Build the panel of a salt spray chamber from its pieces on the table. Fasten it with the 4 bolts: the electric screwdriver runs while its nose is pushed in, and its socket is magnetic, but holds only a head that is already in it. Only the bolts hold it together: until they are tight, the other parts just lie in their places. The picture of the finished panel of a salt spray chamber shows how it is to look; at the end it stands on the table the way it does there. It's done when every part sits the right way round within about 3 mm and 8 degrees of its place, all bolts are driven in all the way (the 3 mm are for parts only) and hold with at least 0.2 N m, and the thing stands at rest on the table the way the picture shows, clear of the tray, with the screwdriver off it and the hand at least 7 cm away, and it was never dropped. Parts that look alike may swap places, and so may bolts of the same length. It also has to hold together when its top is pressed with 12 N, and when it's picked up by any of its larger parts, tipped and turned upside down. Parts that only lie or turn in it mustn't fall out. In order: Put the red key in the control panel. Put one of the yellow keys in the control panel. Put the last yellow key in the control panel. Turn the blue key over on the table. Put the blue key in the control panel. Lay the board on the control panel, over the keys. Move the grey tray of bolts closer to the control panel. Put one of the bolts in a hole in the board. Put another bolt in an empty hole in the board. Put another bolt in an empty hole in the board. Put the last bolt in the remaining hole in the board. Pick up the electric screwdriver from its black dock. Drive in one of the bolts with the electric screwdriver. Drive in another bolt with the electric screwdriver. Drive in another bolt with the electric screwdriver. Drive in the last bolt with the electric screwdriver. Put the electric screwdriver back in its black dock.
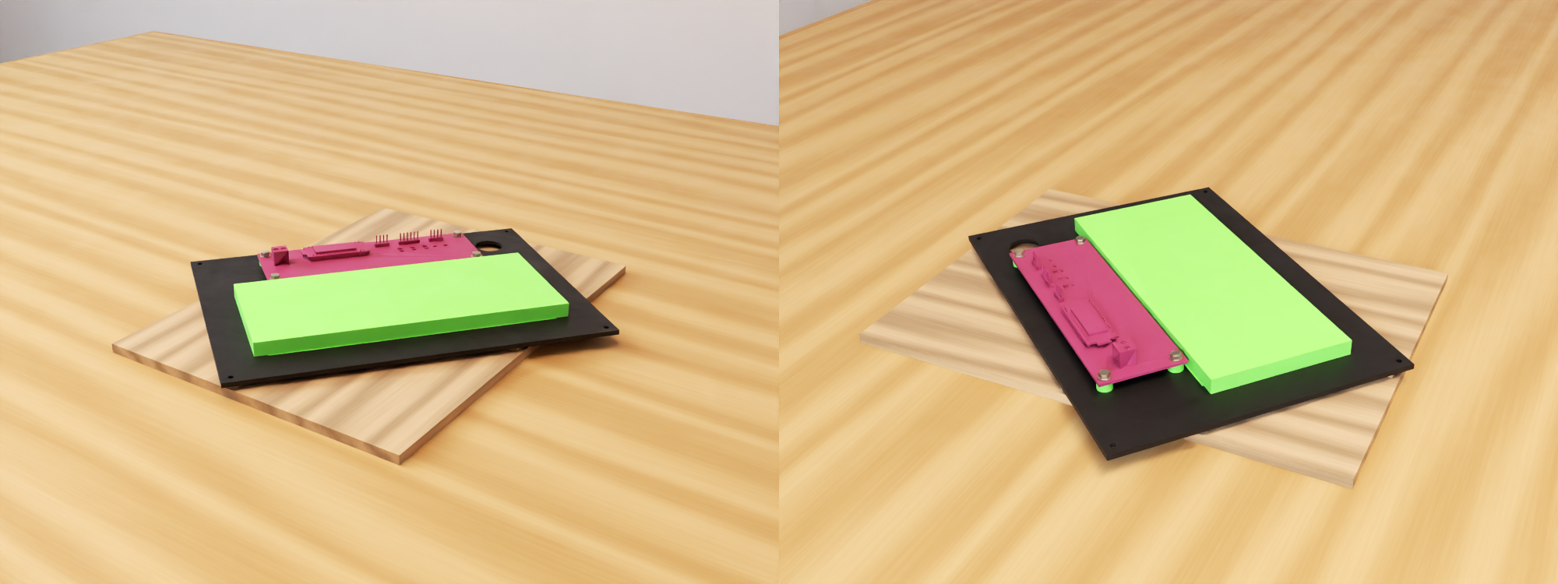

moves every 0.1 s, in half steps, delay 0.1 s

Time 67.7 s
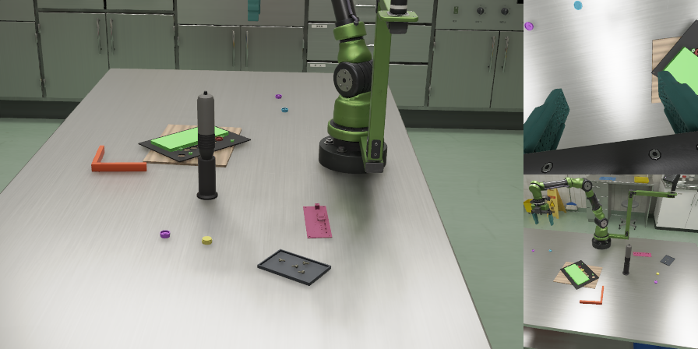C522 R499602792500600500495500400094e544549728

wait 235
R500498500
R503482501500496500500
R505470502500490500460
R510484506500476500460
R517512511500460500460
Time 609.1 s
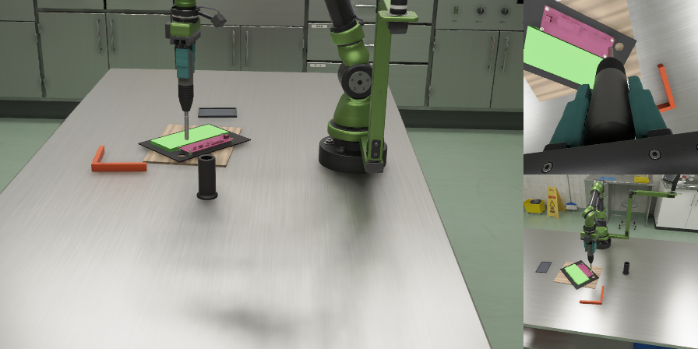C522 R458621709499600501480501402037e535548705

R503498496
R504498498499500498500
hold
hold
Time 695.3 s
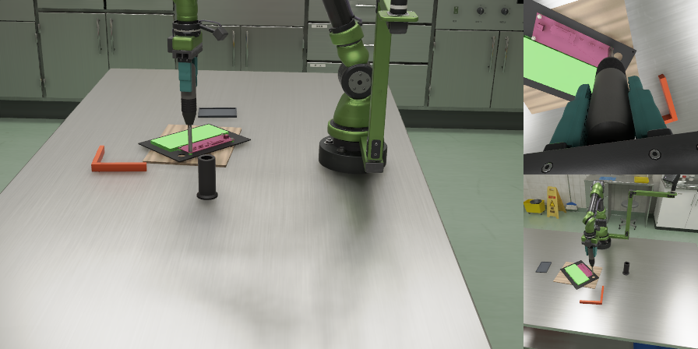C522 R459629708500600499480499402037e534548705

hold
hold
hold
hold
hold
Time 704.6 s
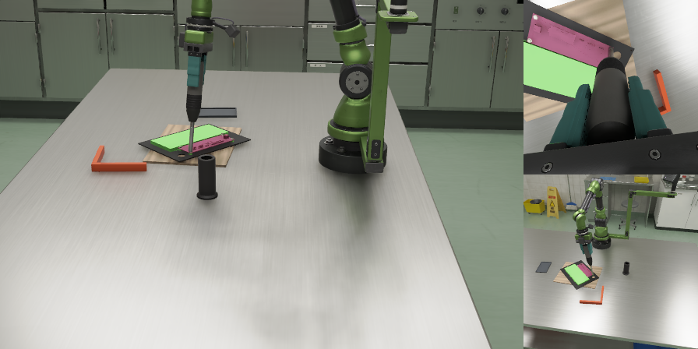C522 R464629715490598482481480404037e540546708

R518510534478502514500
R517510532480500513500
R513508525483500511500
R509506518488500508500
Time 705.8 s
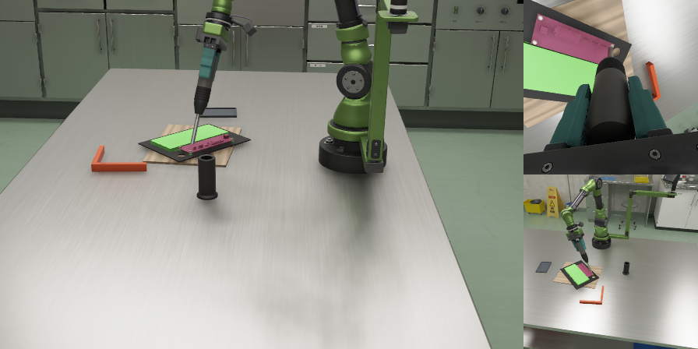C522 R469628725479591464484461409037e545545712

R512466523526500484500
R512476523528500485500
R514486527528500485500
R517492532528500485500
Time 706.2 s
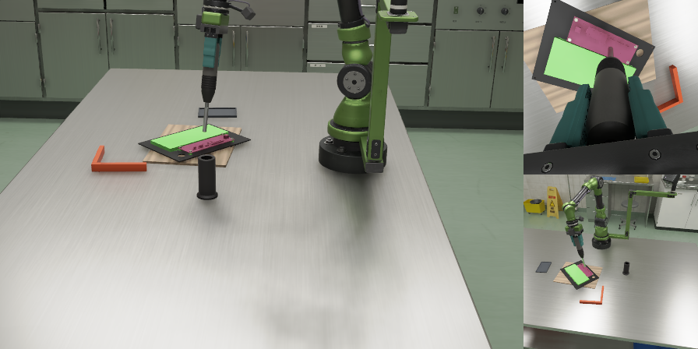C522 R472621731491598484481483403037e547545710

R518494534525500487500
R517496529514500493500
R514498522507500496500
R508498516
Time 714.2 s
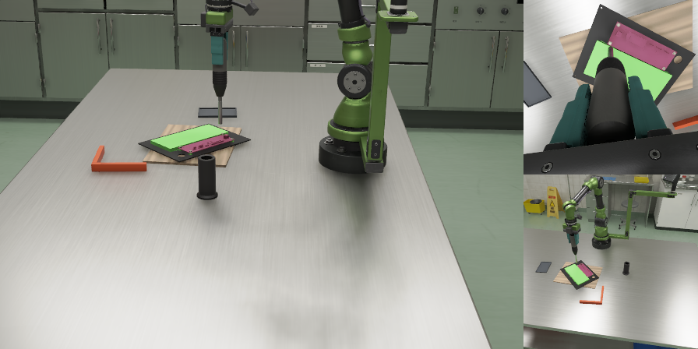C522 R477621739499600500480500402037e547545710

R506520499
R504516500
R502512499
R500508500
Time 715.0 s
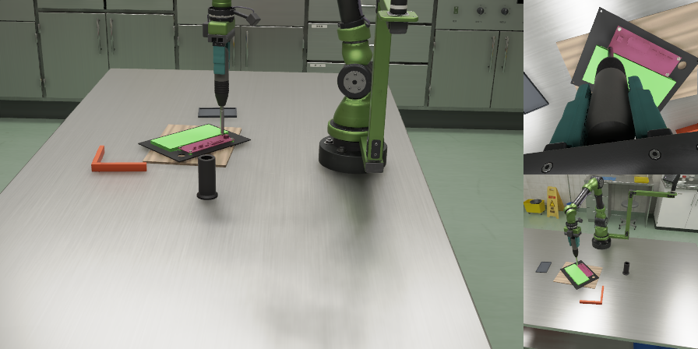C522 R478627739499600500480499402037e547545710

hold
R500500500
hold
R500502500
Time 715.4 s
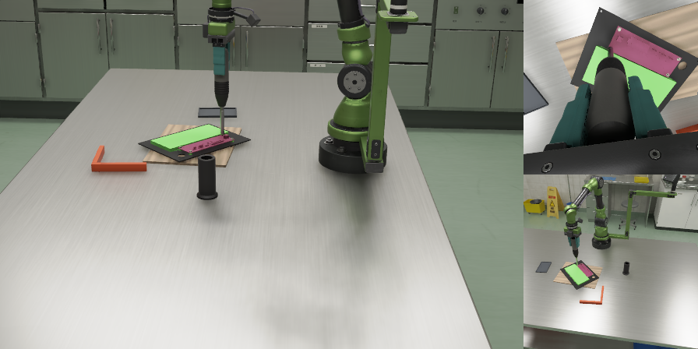C522 R478627739499600500480499402037e547545710

hold
R500500500
hold
hold
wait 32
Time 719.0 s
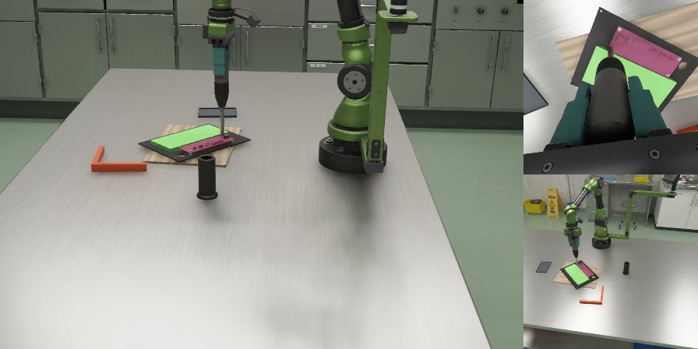C522 R478628739499600500480500402037e547545710

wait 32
R500502500
R500504500
R500506500
R500508500
R500508500
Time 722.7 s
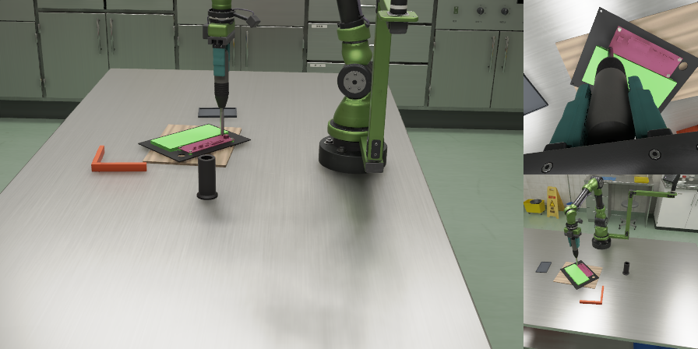C522 R478628739499600500480500402037e546545710

hold
hold
R500506500
hold
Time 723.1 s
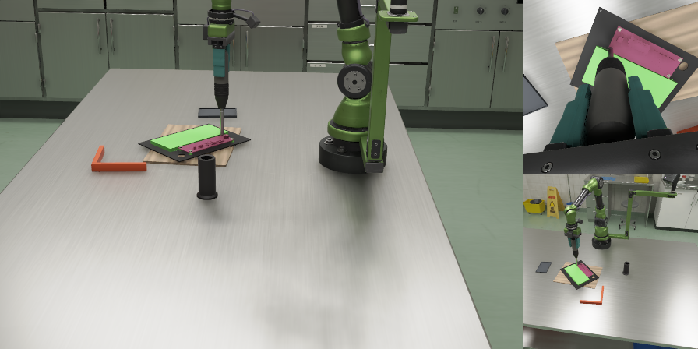C522 R478628739499600500480499402037e546545710

hold
hold
hold
R500506500
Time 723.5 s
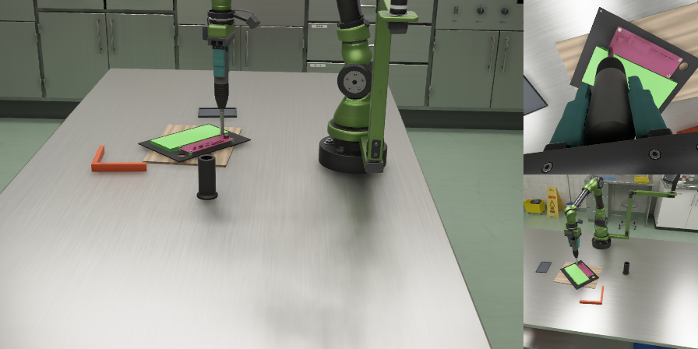C522 R478629739499600500480499402037e546545710

hold
hold
hold
hold
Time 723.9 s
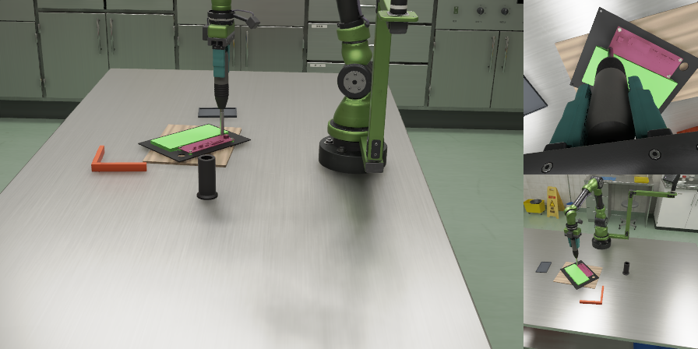C522 R478629739499600500480499402037e546545710

hold
R500506500
hold
hold
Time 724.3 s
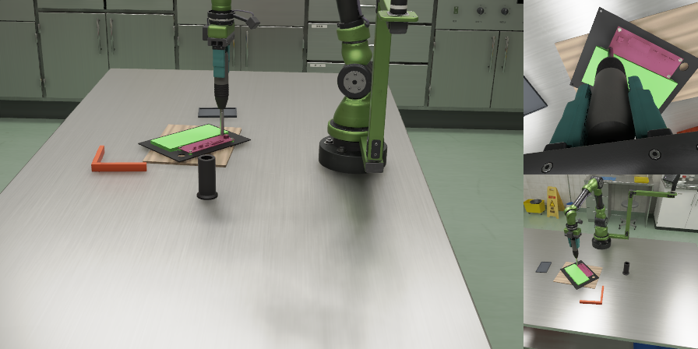C522 R478629739499600500480499402037e546545710

hold
hold
hold
hold
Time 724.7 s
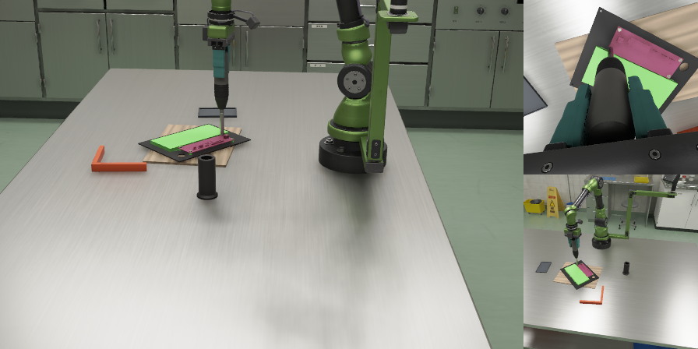C522 R478629739499600500480499402037e546545710

R500506500
hold
hold
hold
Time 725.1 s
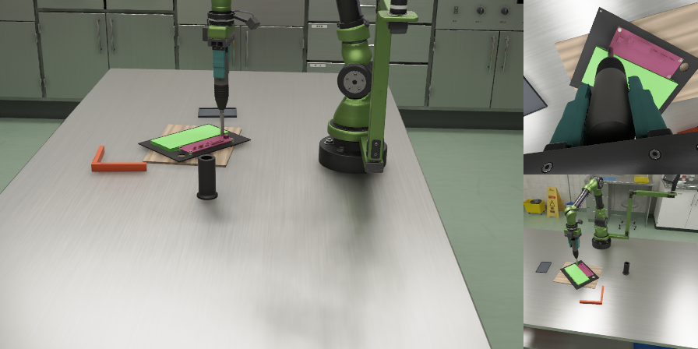C522 R478629739499600500480499402037e546545710

hold
hold
hold
hold
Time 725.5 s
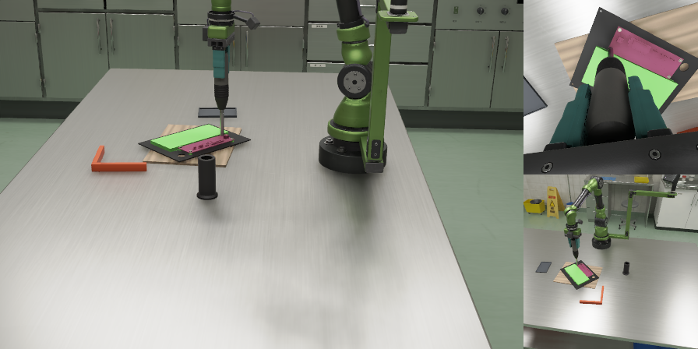C522 R478629739499600500480500402037e546545710

hold
hold
hold
hold
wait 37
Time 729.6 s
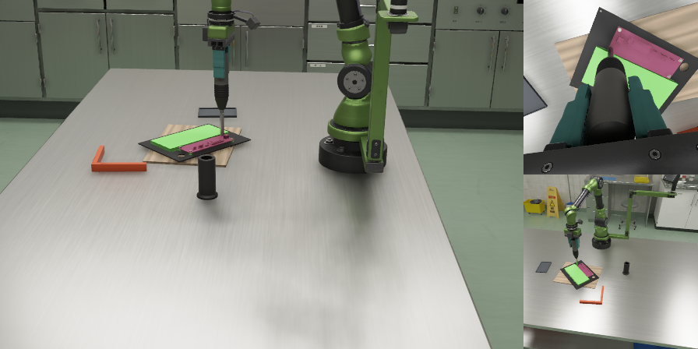C522 R478629739499600500480499402037e546545710

hold
hold
hold
hold
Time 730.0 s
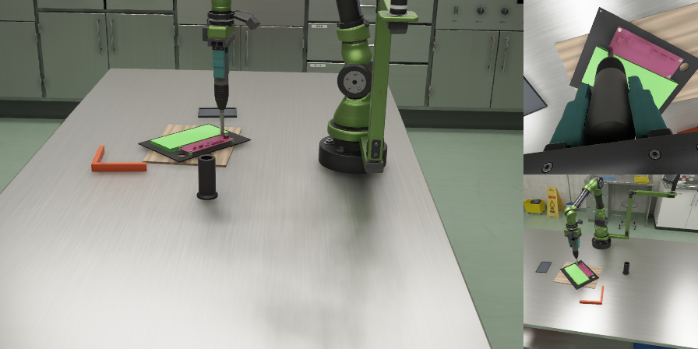C522 R478629739499600500480499402037e546545710

hold
hold
hold
hold
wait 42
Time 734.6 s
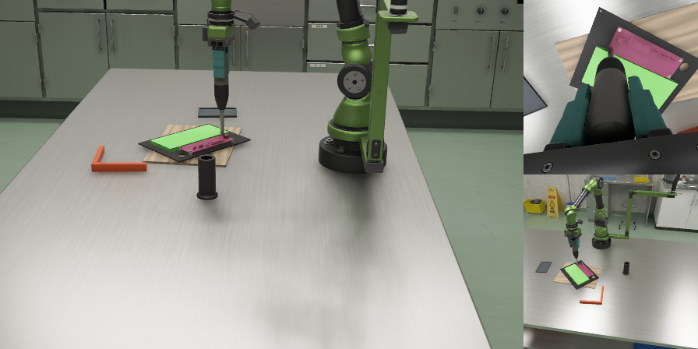C522 R478629739499600500480499402037e546545710

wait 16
R501504497
R501500493504500500500
R500496487509500500500
R499500476515500499500
R499504467521500498500
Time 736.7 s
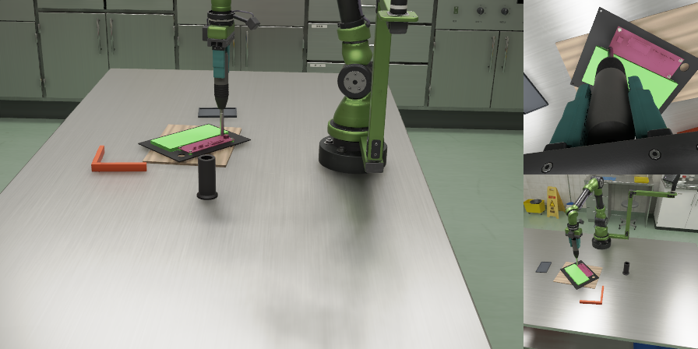C522 R478629738499600503480503402037e547545710

R499506462524500499500
R500508462524500499500
R499510460526500498500
R500510462524500499500
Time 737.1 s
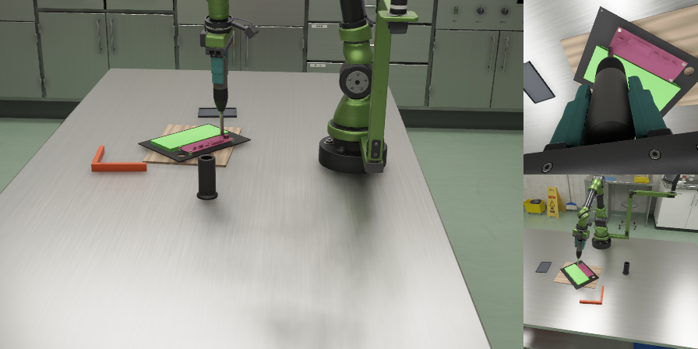C522 R478629730500598522480521404037e549544707

R500512466522500500500
R500512470520500499500
R500508478514500497500
R500504487508500498500
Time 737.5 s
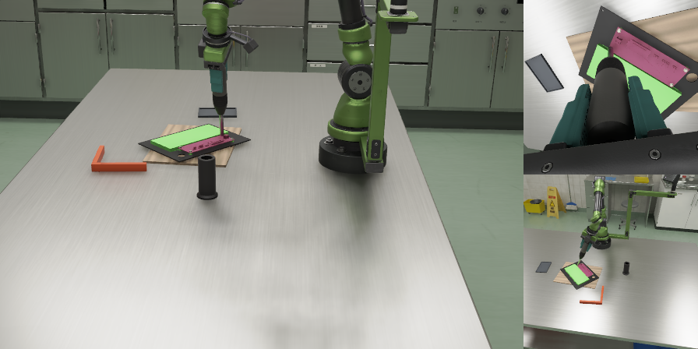C522 R478631723501592538480538409037e547545704

hold
R501494497
R500488500
R500478500
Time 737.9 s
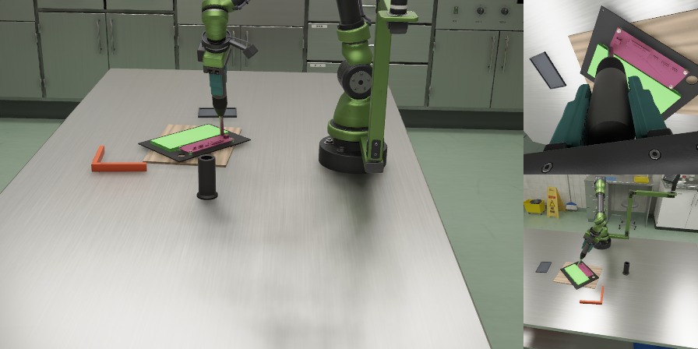C522 R477632721501590544481543412037e546545704

R498462496
R497446486496494502500
R497438463489482501500
R494438440484474499500
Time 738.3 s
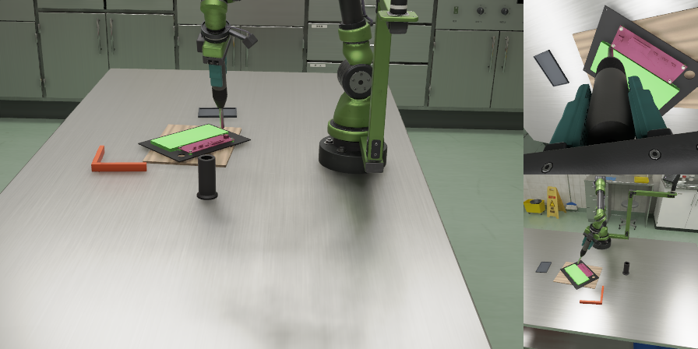C522 R477625719501591542482541411037e549544704

R493446421483470498500
R493458409483468498500
R495470399483468498500
R495478395482470496500
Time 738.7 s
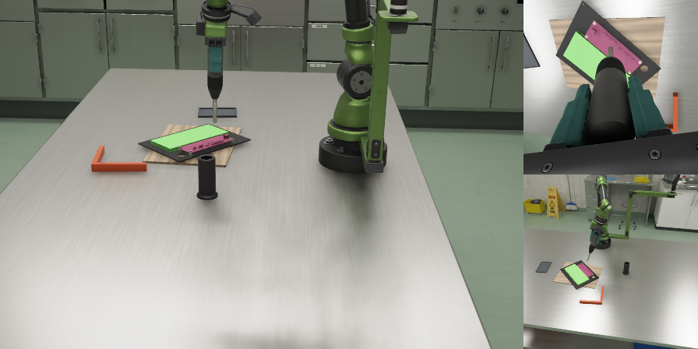C522 R476615706495595531500531405037e554544704

R496482396484470495500
R496482401484470495500
R497482398486474494500
R496484396487476493500
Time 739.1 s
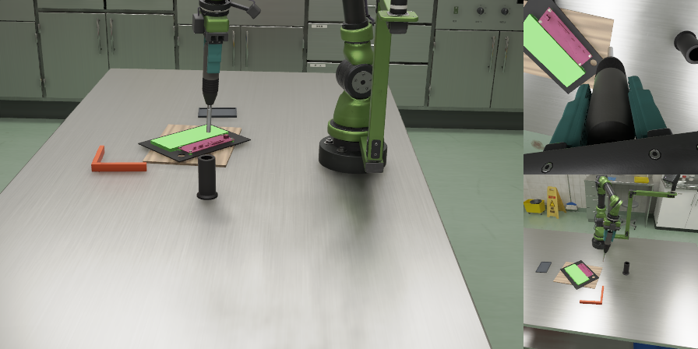C522 R475610681493599515525516405037e550544702

R497484395487476493500
R497486403487478493500
R498490422490480494500
R498496445490482494500
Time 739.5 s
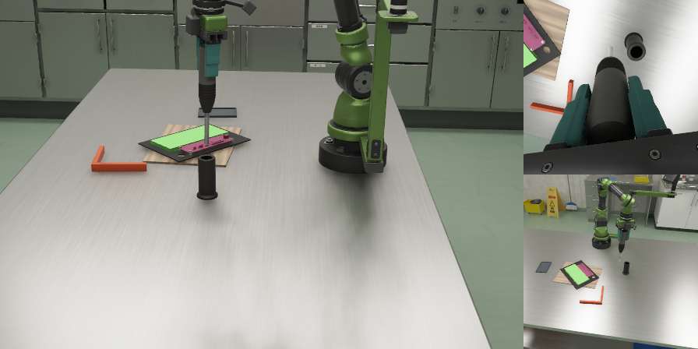C522 R474607659497600505543506410037e542546697

R500500469493488495500
R500502487496492497500
R500502496
hold
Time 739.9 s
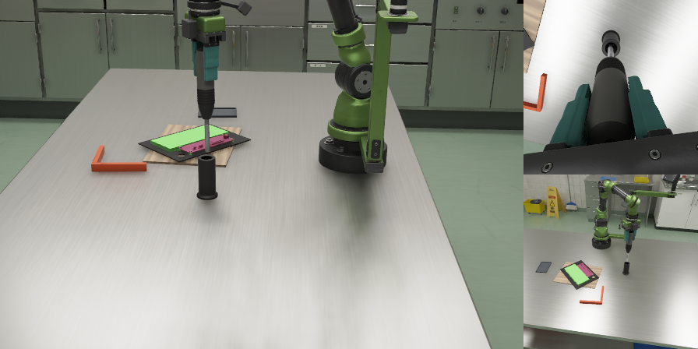C522 R473607651500600499552499414037e538548695

hold
hold
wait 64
R500504500
R498524501
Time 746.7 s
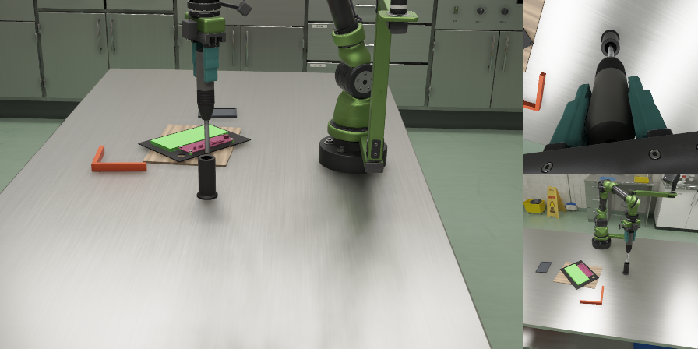C522 R473607651500600499552500414037e538548695

R498544501
R498554501
R500558500
R500560500
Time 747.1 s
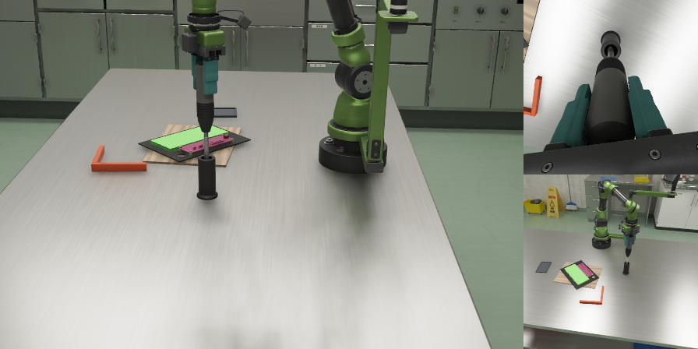C522 R473614651500600499552500415037e537548695

R500556500
R500544500
R500530500
R500514500
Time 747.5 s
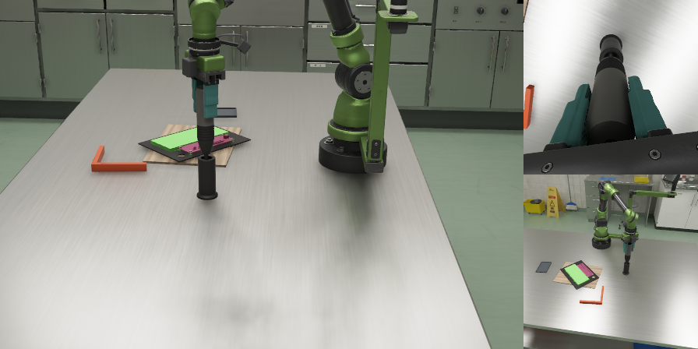C522 R473628651500600499552500414037e534549695

hold
hold
hold
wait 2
R500502500
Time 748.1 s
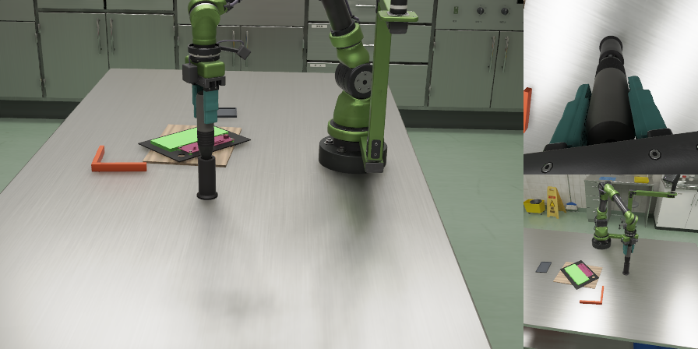C522 R473630651500600499552500414037e534549694

R500506500
R500508500
R500508500
hold
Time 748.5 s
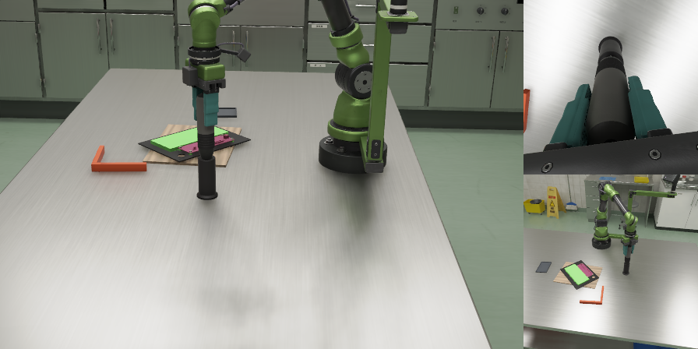C522 R473632651500600499552499414037e533549694

R500498500500500500500
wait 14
R501500502500500500529
hold
hold
hold
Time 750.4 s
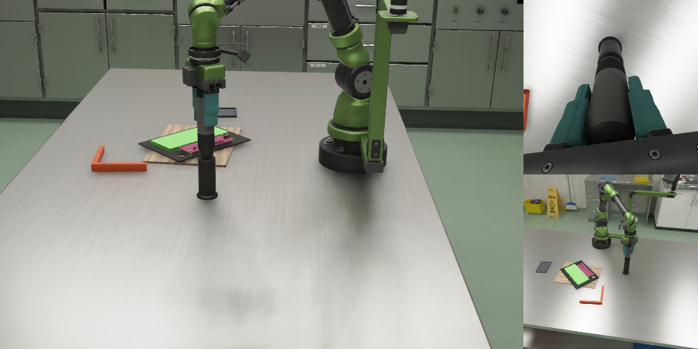C522 R473632651500600499552499414037e533549694

hold
hold
R507498505
R524492517
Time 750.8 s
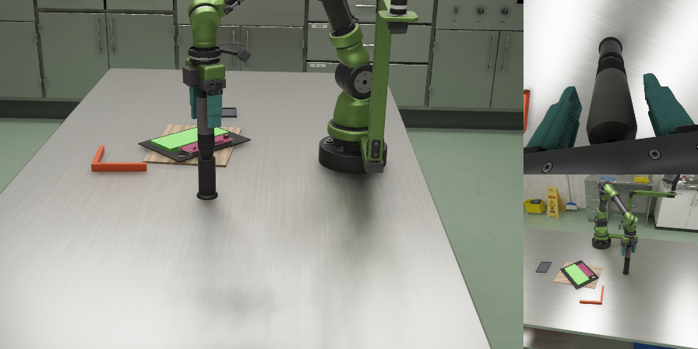C522 R473632651500600499552499414066e533549694

R544486529
R562480538
R566476540500500500500
R557474536
